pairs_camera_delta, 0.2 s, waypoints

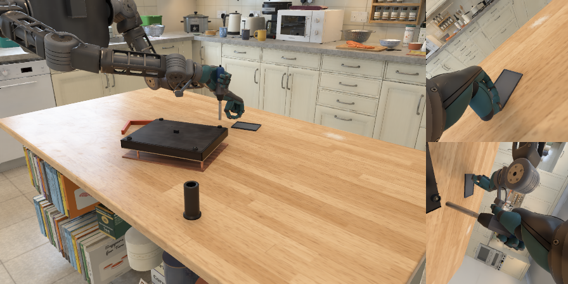R 76 -193 1238, 91 39 -12, 27 -34 90, 0, tips 65 96 78, 21 32 75, 5 29 62, -11 31 64. L 93 -95 1499, 2 92 38, -81 24 -54, 0, tips 18 -41 105, 19 -53 107, 7 -45 63, -10 -44 56. Base. Camera 521, -1 -92 -38

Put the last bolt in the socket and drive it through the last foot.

R: position x=+0 y=+0 z=+0 rotation rx=+0.1 ry=+0.0 rz=+0.2 thumb thumb_x=-1 thumb_y=-1 thumb_z=+2 index index_x=+0 index_y=+1 index_z=-5 middle middle_x=+0 middle_y=+3 middle_z=-4 ring ring_x=+0 ring_y=+3 ring_z=-4 | L: position x=-39 y=-2 z=+3 rotation rx=+0.4 ry=+8.3 rz=+3.4 thumb thumb_x=+0 thumb_y=-4 thumb_z=-1 index index_x=+1 index_y=+6 index_z=-4 middle middle_x=+0 middle_y=+1 middle_z=+0 ring ring_x=+0 ring_y=+1 ring_z=+0 | base forward=+0 left=+0 turn_left=+0.0
